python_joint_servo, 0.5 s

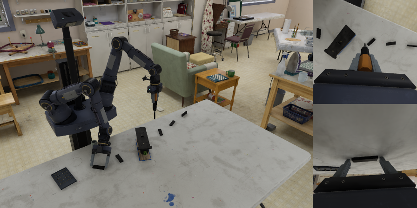R joints -44 79 -16 102 98 -45 -18, 466 -81 17, 49 -52 -71, 73 68 0, 85. L joints -16 13 -43 96 -10 65 -7, 401 400 303, 0 0 -100, -25 97 0, 28. Torso joints 548. Base. Camera 1545 -437 1081, -70 52 -50, 59 81 1
right.servo_j([-0.767, 1.377, -0.288, 1.774, 1.712, -0.783, -0.315])
right.gripper.move(0.085)
left.servo_j([-0.281, 0.229, -0.744, 1.681, -0.176, 1.138, -0.122])
left.gripper.move(0.028)
torso.move(0.548)
base.move(0.000, 0.000, 0.000)

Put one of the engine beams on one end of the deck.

right.servo_j([-0.769, 1.360, -0.285, 1.782, 1.719, -0.788, -0.321])
right.gripper.move(0.060)
left.servo_j([-0.282, 0.227, -0.744, 1.680, -0.178, 1.140, -0.121])
left.gripper.move(0.000)
